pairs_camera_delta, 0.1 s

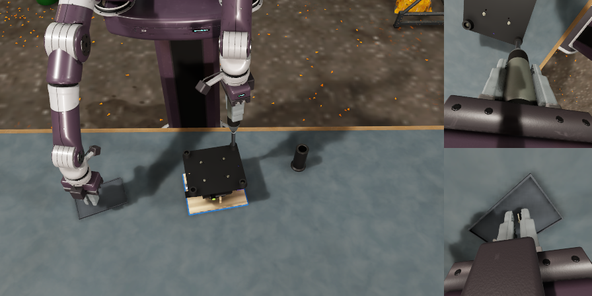R -383 150 1220, 1 59 81, -99 -11 9, 12. L 32 -99 1099, 1 59 81, -32 -77 56, 35. Base. Camera 1101, -1 -59 -81

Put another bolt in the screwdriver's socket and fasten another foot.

R: position x=+0 y=+1 z=+0 | L: position x=+0 y=+1 z=+2 rotation rx=+0.2 ry=-0.1 rz=+0.1 grip=-9 | base forward=+0 left=+0 turn_left=+0.0
